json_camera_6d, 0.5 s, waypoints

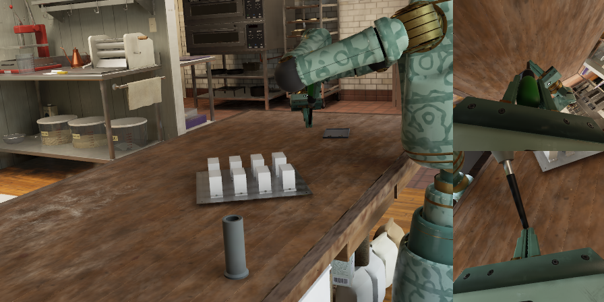R 299 -99 1883, 4 86 -50, -100 7 4, 2. L 286 -202 1736, 7 63 77, -52 -64 57, 34. Base. Camera 476, -7 -97 -25
{"right": {"position": [0.299, -0.099, 1.883], "rotation": [-0.068, -0.497, -0.865, -0.997, 0.067, 0.040], "gripper": 0.002}, "left": {"position": [0.286, -0.202, 1.736], "rotation": [-0.854, 0.437, -0.283, -0.517, -0.641, 0.567], "gripper": 0.034}, "base": [0.000, 0.000, 0.000]}

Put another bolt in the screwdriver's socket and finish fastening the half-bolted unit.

{"right": {"position": [0.299, -0.101, 1.881], "rotation": [-0.067, -0.503, -0.862, -0.997, 0.066, 0.039], "gripper": 0.000}, "left": {"position": [0.285, -0.205, 1.734], "rotation": [-0.854, 0.439, -0.280, -0.516, -0.641, 0.569], "gripper": 0.001}, "base": [0.000, 0.000, 0.000]}
